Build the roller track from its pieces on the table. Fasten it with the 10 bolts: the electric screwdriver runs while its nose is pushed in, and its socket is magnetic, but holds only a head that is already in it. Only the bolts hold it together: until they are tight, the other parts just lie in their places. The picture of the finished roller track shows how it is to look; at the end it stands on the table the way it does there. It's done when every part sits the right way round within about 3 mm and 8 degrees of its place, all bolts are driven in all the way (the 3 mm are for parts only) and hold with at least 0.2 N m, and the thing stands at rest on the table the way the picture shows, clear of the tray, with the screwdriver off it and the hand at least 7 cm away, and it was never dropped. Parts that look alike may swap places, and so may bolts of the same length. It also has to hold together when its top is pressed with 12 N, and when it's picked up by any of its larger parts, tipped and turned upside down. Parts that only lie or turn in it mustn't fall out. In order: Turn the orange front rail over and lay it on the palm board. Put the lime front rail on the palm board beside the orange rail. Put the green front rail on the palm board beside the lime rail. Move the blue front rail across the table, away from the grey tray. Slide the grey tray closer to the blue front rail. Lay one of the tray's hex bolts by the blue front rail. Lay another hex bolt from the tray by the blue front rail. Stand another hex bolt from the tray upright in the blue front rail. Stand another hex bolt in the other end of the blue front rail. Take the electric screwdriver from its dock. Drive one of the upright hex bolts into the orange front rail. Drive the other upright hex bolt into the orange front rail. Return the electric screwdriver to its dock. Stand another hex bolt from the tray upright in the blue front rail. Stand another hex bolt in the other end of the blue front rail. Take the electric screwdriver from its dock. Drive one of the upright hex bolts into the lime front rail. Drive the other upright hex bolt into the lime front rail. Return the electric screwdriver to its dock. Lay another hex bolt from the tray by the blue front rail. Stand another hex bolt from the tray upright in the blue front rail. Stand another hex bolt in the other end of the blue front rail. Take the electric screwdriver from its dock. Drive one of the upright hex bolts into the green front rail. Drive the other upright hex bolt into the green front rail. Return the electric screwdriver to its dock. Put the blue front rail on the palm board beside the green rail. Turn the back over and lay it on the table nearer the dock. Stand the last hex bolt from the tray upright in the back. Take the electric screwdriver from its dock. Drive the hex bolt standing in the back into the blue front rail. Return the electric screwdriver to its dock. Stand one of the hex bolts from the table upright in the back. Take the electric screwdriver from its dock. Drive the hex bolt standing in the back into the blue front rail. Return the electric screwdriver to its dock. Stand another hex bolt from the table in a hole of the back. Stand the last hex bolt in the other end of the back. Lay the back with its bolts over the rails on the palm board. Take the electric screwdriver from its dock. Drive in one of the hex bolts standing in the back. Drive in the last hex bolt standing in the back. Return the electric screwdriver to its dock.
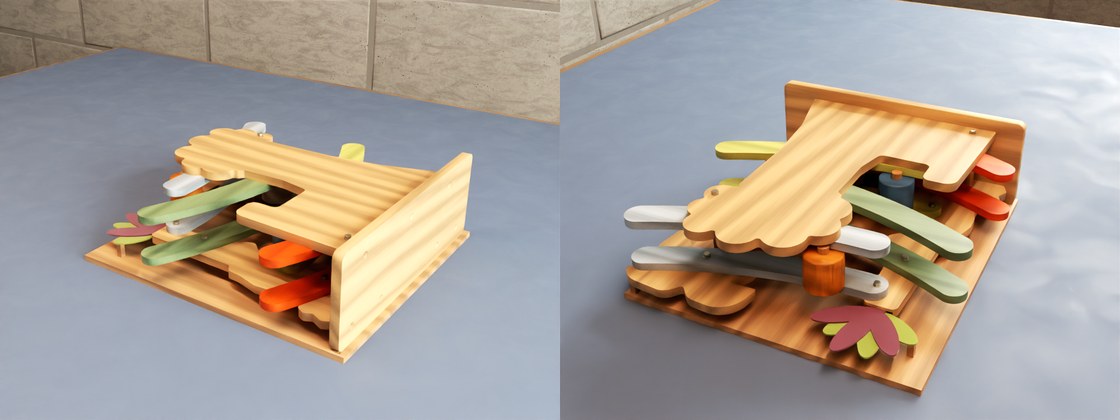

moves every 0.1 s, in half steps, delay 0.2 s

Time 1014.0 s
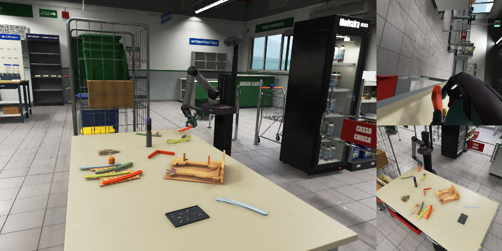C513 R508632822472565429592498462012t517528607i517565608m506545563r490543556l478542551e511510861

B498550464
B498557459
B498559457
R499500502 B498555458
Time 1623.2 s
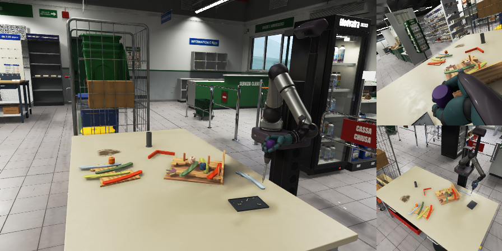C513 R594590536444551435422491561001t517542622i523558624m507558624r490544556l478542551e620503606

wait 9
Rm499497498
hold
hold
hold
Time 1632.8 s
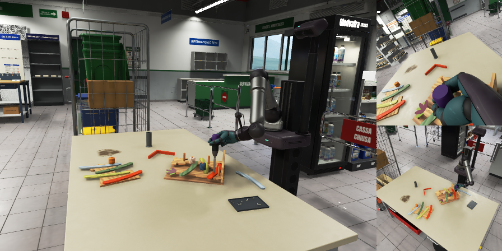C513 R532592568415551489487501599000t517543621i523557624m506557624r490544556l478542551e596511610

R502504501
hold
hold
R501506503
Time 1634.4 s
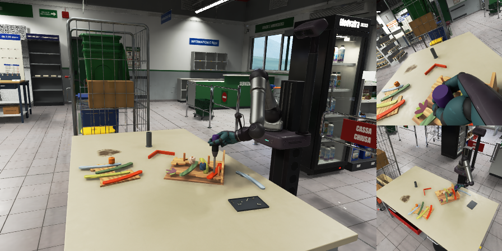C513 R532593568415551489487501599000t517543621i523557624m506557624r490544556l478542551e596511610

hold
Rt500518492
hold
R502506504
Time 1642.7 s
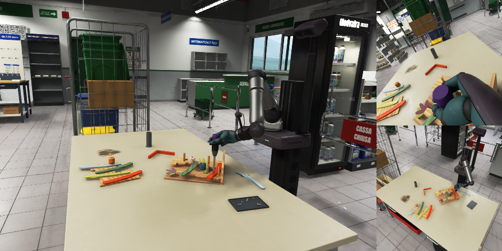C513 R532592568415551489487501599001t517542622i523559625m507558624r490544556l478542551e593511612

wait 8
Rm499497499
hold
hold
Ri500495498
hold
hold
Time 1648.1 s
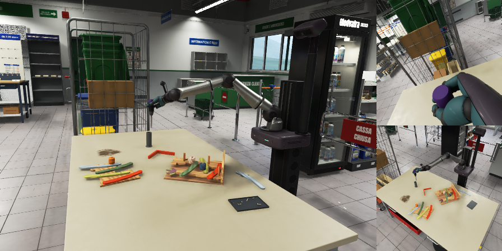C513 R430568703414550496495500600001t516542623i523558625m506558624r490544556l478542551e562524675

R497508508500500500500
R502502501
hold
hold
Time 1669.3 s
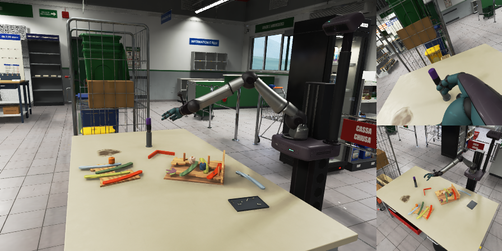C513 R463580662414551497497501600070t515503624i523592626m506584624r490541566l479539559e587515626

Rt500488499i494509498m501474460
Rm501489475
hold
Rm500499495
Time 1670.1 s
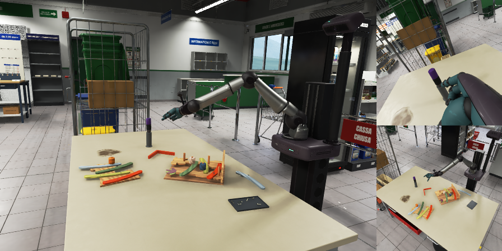C513 R463580662414551497497501600072t515488623i515605624m506544575r490541566l479539559e587515626

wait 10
R504496498502498501500t500515501i499489501
R503492495504496501500t500516501
R508486488511492502500t500514499i500487500
R512478479518486502500t500509493i500487490
R518474469524480504500t501511486i501486485
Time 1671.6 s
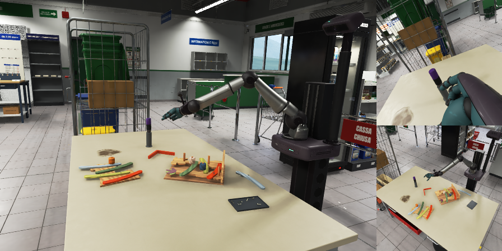C513 R463579662414551497495499600050t515503624i515593625m506544575r490541566l479539559e588514625

R525472462528476504500t501510484i501489484
R529474452533474505500t501509489i501493491
R533480445534472506500i501497497
R535484439534470506500i500498499
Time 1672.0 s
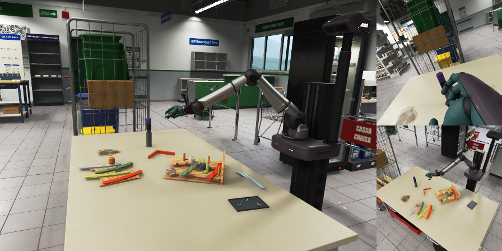C513 R466574655414550494483483597029t516516608i516577608m506544575r490541566l479539559e591510620

R537490436532468506500t500502499m500500499
R540492433532468506500t500504499i500496499m500500497r500500498l500500499
R542494429532466506500t500506499i501494499r500500497l500500497
R541496427532466506500t500499500i500500501m500500501r500499500l500500501
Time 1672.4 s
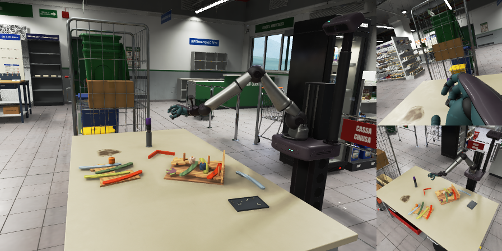C513 R472572645414549488467463587024t516520606i516574607m506544574r490541566l479539559e596505620

R539500423532466506500r500500501
R539506418532466506500r500500502l500500502
R538510417530466505500t500499500
R542512418530464505500
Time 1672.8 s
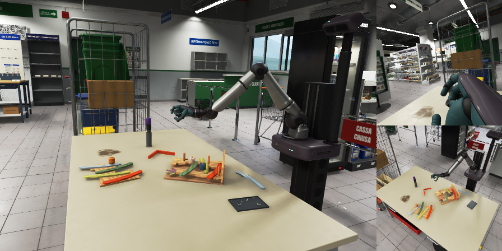C513 R479573631415550481453447570024t516519606i516574608m506544574r490540566l479539560e599502620

R546512415528464504500
R550514413528464504500
R550516409528464504500
R552520407528464504500
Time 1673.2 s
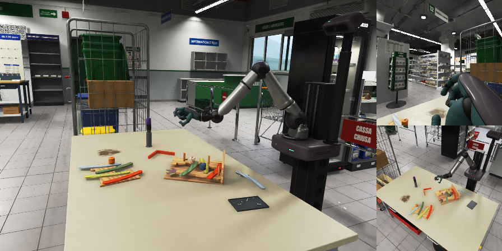C513 R486575616419552473442435549024t516519606i516574608m506544574r490540566l478539560e600501618

R554522411528462501500
R557524413528462501500
R562524414528462501500
R563526412525462502500
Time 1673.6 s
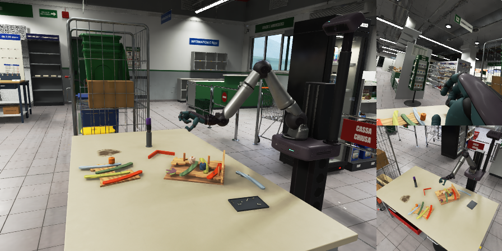C513 R495579600425556465435428523024t516519606i516574608m506544574r490540566l478539560e602500616

R561528411526462500500
R561530411524462499500
R564534413526462498500
R564536413526460498500t500501500i500498499
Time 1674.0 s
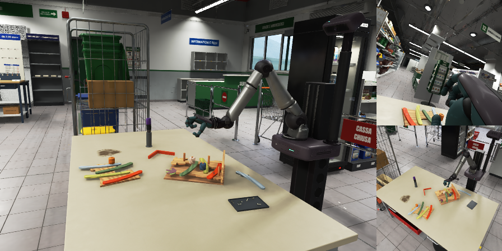C513 R506584584433562459433426496024t516519606i516574608m506544574r490540566l478539560e603499613

R561536411526460498500t500503499i500496498m500500498r500500498l501500498
R559536410526460498500t500505499i501494498m500500497r500500497l501500497
R561538411526462498500t501506499i501494499m500500497r500500497
R564540413524462497500m500500497r500500497l501500497
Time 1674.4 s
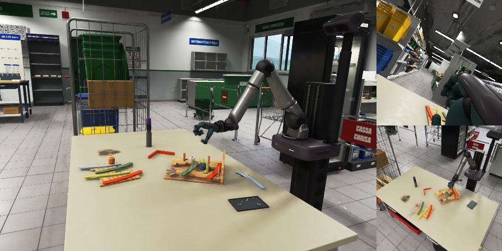C513 R517591568444570455436429470020t516522606i517570606m506544573r490540564l479539558e603499610

R567542412524462497500t500504500i500496500m500500497r500500497
R569542414525460495500t500503500m501500497r500500497l500500498
R568540418525460495500t500504499i500496499m501500497r500500497l500500498
R569540421525460495500m500500497l500500498
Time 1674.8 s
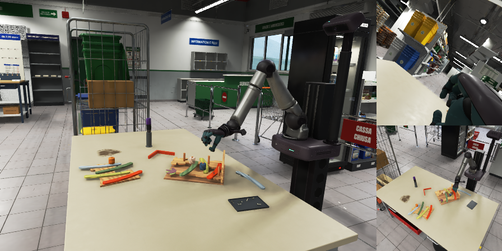C513 R528599553457578454444437446012t517528605i518565606m506544569r490540561l479539555e603499606

R568542425523462494500t501504499i501496499m500500497r500501497l500501498
R569544428523462494500i500497500m500500497l500501498
R571546429523462494500t501503500i501497500m500500497
R571546429526462493500t500504500i500497500m500501498r500501499l500501499
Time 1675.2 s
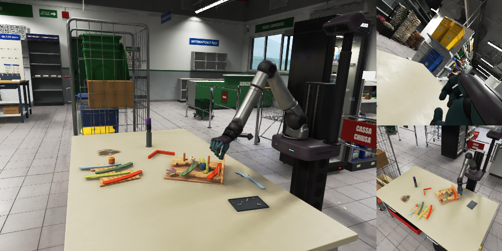C513 R540606539470585458457448426005t518532604i518561605m507544565r490541558l479540552e603500601

R571546429526462493500t500504500i500496500l500501499
R569548431526462493500m500501499r500501499l500501499
R566550433525462495500t499497502i499503502m500499511r500499509l501498508
R565554437525462495500t500496502
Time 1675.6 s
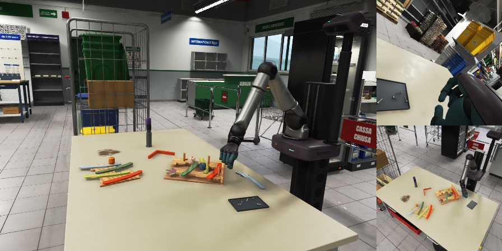C513 R552615527482592466474462411000t518536604i519557605m506545563r490542557l478541551e602502595

R564556439523462494500t500497502i499504502
R565558442523462494500m500500502
R562558445525462495500m500500501
R559558450525462495500
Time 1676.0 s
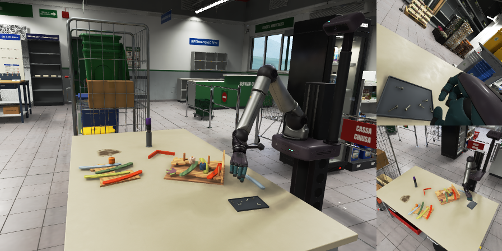C513 R564625516492597477495477403004t518533607i518561608m507543574r490540566l479539559e600507587

R555554457524464497500
R546548466521468497500
R536538474517472497500
R527526482514478497500
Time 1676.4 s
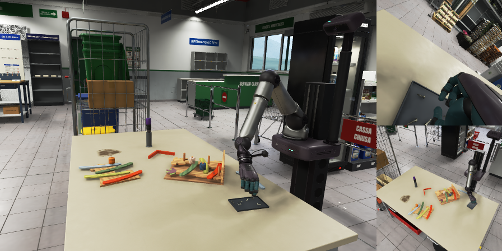C513 R573635508499600490516491402004t518533607i518561608m507543574r490540566l479539559e601513575

R517516489508486498500
R511508495506492499500
hold
hold
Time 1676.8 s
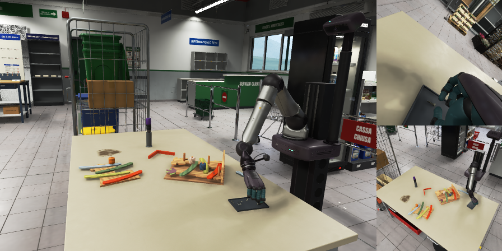C513 R577639506501600497526497403004t518533607i518561608m507543574r490540566l479539559e603517569

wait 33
R502500501
R503502502499496502500
R506510502499494502500
R508516503500492500500
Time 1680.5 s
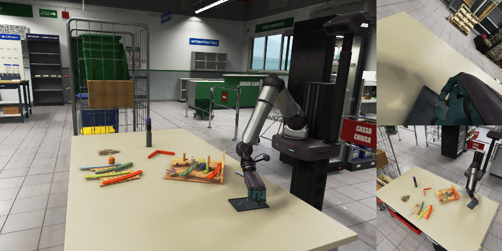C513 R577640505501600497527497404004t518533607i518561608m507543574r490540566l479539559e603517569

R508518503500494500500
R506516502500494500500
R504512501
R502508501
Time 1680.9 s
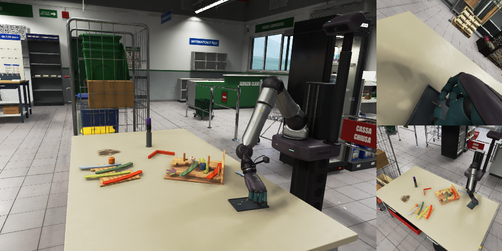C513 R578642505501600497530497405004t518533607i518561608m507543574r490540566l479539559e602519568

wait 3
R502506504t500501499
Rt500504498i500498499m500500498r500500499l500500499
Rt501506497i501496498m500500497r500500497l500500497
R502506504i501495499m500500497
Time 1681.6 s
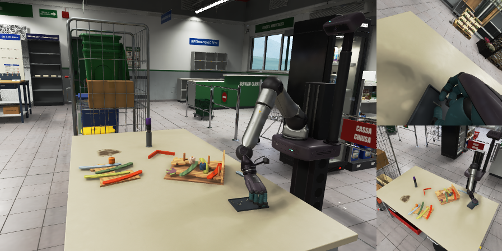C513 R578643505501600496531496405003t518533606i518560607m507543574r490540566l479539559e601520568

R501498503500500500500t500503499m500500497r500500497l501500497
Rm500500497r500500497l501501498
Rt500502500i500497500m500500497r500500497l500500498
Rt500502500m500500497r500500497l500500498
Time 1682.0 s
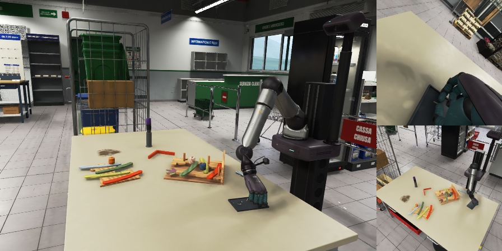C513 R578643505501600496531496405000t518539604i519556606m507543570r490540562l479539556e601520568

Rm500500497r500500497l500500498
Rt500503500i500497500m500500497l500501498
Rt499498502i499502502m500500497r500501498l500501498
R499504502t499497502m500501501r499502501l500501501
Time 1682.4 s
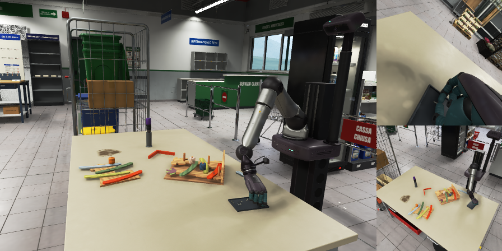C513 R578643505501600496531496405000t518540604i519555606m507543566r490540559l479540553e601520568

R497508501t500498501i500502501m500500502r500500501l500500501
Rt500501499i500500499m500500501
Rt500501500i500501501m500499502r500499501l500499501
Rt500504501i500498502m499500508r500499507l500499506
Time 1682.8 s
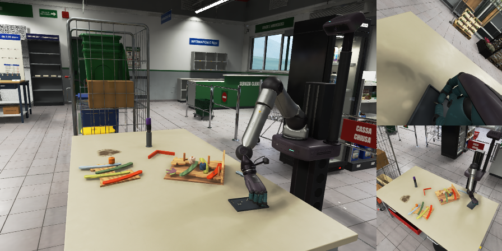C513 R578643505501600496531496405000t518538606i519555606m507544566r490541559l479540553e601520567

hold
R499504504t500499500i500500502
R499502504t500501498i500500499m500501501r500501501
R499500504t500503497i500498498m500500498r500501498l500500498
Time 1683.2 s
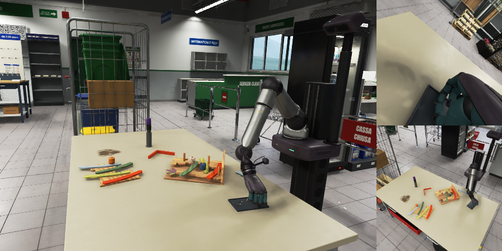C513 R578643505501600496531496405000t518541607i519554608m506543573r490540565l479539559e601520568

R499496504t501507497i501495498m500500497r500500497
R499488504t501506498m500500497r500500497l501500497
R502482504i501495498m500500497r500500497l501501497
R502478504i500495497m500500497r500500497
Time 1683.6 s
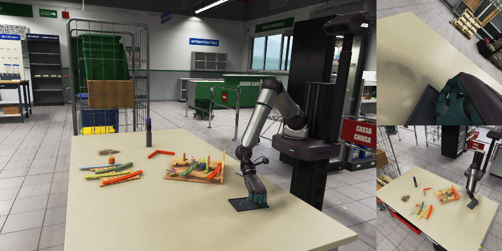C513 R578643505501600496531496405000t518541605i519554607m506543572r490540564l479539557e601520568

R503478502m500500497r500500497l500500498
R501482503m500500497r500500497l500500498
R502488501m500500497l500500498
R502492501m500500497r500501497l500501498
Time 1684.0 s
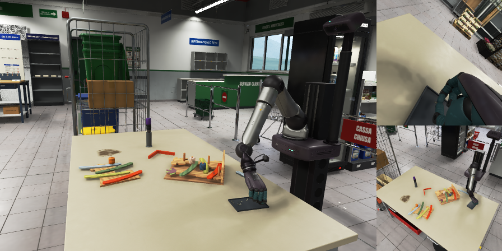C513 R578640505501600496531496405000t518541606i519554608m506544568r490540560l479540554e603517568

Rm500500497l500501498
Rm500501498
Rm500501498r499501499l500501499
hold
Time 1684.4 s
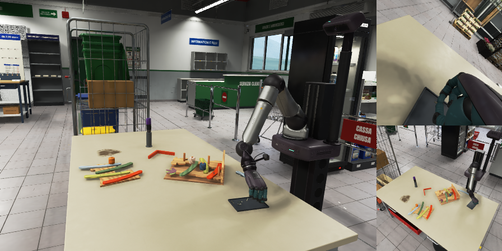C513 R578638505501600497531497405000t518541606i519554608m506544564r491541557l479541552e603517568

Rr499501499
Rr500502499
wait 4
Rt500505497
R501496506500502500500t500504498
R499492509500504500500t500503498i501496497
R496482517497504501500
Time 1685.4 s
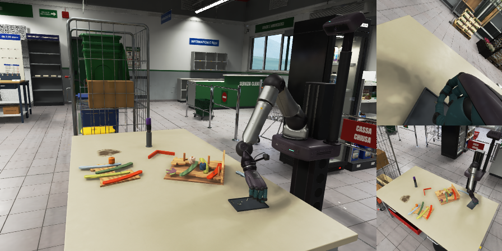C513 R578638505501600497531496405000t518541606i519554608m506545563r490543556l478542551e603517568

R493468524494504501500t500503499
R491462535491504503500m500500501r500500501
R490460544488502507500t500502499i501497498
R493470551486502510500r500499501l500500501
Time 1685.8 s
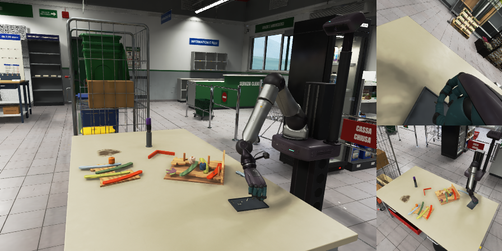C513 R577635508500600495529495404000t518541606i519554607m506545563r490543556l478542551e604513572

R494478553485504512500m500500501
R495488554487510513500
R496496553488514514500
R498504551493516514500r500500501l501499501e487486549
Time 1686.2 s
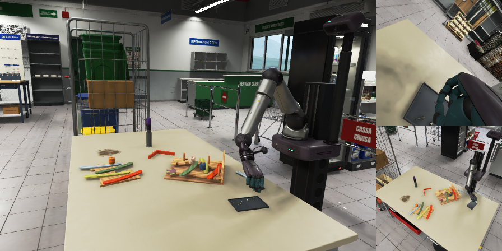C513 R576630516494599487527489404000t518541606i520554608m506545564r490542557l478542552e603508582

R497508548496518514500m500500501
R497508548496518514500
R500506548497520512500
R500504548498520513500
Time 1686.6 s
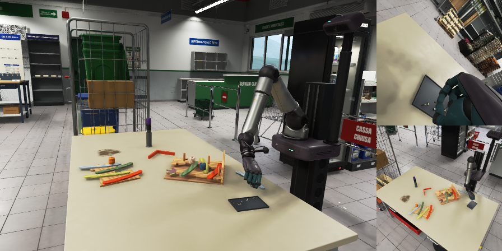C513 R575631524484597484519487403000t518541606i520554607m506545565r490542558l479541553e601505589

R498504547498520513500
R500504548500520514500
R502504552501522513500
R503502554503524514500
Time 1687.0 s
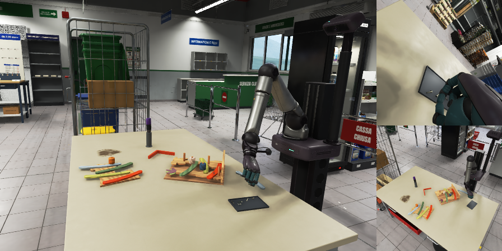C513 R574632532475596485508486401000t517541606i520554607m506545565r490542558l479541553e603503590

R499502557503526514500
R498502558505528515500
R497500563505530515500
R499498564506532516500
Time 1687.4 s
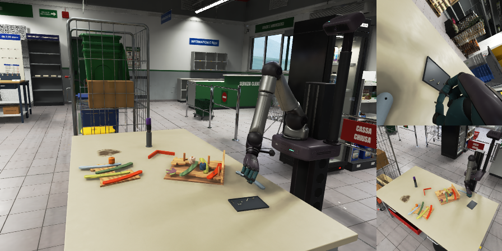C513 R574632541466594490495488401000t517541606i520554607m506545565r490542558l479541553e607501587

R500498565506532516500
R503500564509532515500
R508500565509532515500
R509498563510534514500
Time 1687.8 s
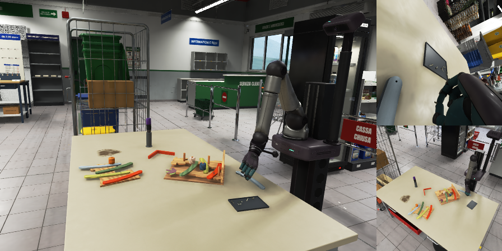C513 R573632552457590501478490403000t517541606i520554607m506545565r490542558l479541553e612500583

R510498562510534514500
R509498559511532512500
R511498555511532512500t500501500
R510498554512532510500
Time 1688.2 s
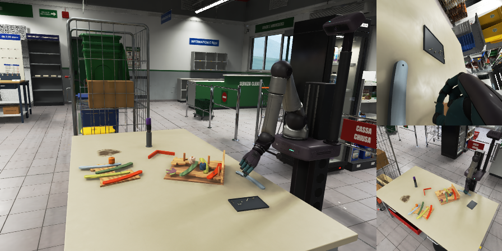C513 R574632563451586515460493409000t518541606i520554607m506545565r490542558l479541553e616501577

R509500552512530510500i500496498
R510502547512528508500
R510502543512528508500t500502499
R509502537512528508500
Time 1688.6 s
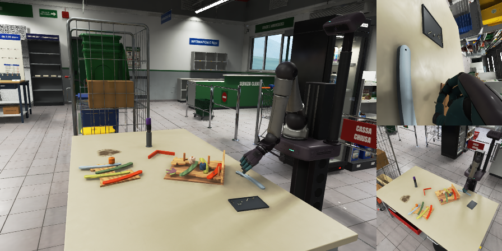C513 R576632573450581530444496417000t517541606i519554608m506545565r490542558l479541553e619502571

R509504534512526508500
R509506530511524505500
R508508527511524505500
R507510522509522504500
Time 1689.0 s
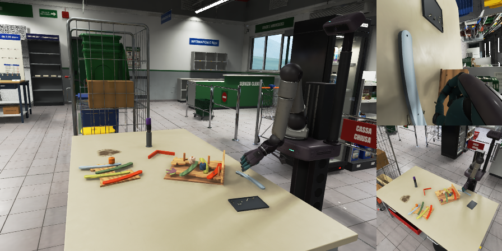C513 R578632579453577543432498427000t517541606i519554608m506545565r490542558l479541553e623505565

R506514520509520504500
R505518515508516503500
R504520512506512502500
R503518509
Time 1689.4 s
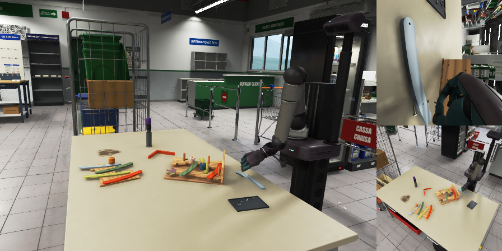C513 R579634583457573553423501437000t517541606i519554608m506545565r490542558l479541553e625508560

R503512507
R501506503
hold
hold
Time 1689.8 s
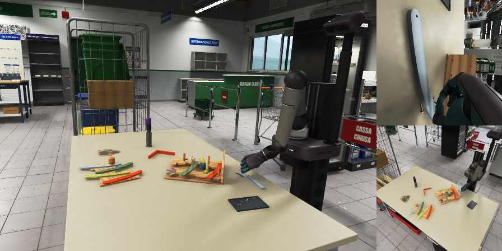C513 R579637585459572556420502440000t517541606i519554608m506545565r490542558l479541553e624511557

R501500503
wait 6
Rt500502500
R502500501503500502500
R503500499507500507500
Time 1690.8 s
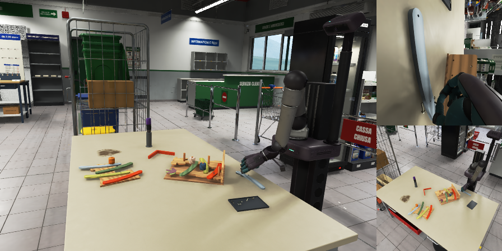C513 R579637585459572556420502440000t517541606i519554608m506545565r490542558l479541553e624512557

R506500499512500510500i501496497
R507502497517500514500
R506502499519500515500
R504504501521500516500
